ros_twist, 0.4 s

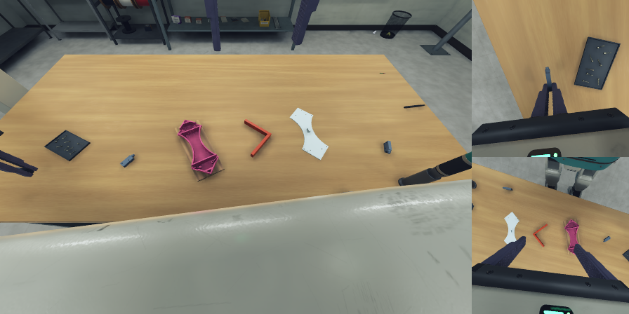R 433 -83 409, 0 0 -100, -2 100 0, 128. L 430 634 73, -2 0 -100, 97 -23 -1, 10. Base. Head -7 60. Camera 136 -8 537, 49 -6 -87, -12 -99 0

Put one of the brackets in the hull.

right_twist: {linear: {x: -0.002, y: -0.012, z: 0.001}, angular: {x: 0.00, y: -0.01, z: -0.04}}
right_gripper: {position: 0.128}
left_twist: {linear: {x: 0.021, y: -0.013, z: 0.001}, angular: {x: 0.00, y: -0.01, z: -0.03}}
left_gripper: {position: 0.000}
cmd_vel: {linear: {x: -0.004, y: 0.000}, angular: {z: -0.001}}
head: {pan: 0.00, tilt: 0.00}
